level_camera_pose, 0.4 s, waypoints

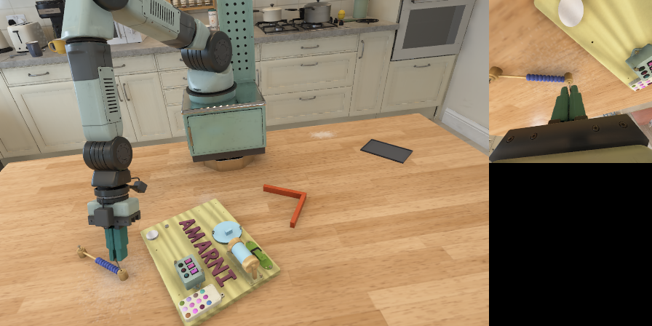R -313 508 448, -3 91 -41, 99 -4 -14, 6. Camera 575, -4 54 84, 100 7 0
R422627362497591459599496486006

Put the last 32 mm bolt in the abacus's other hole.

R422628363498591458599496486000
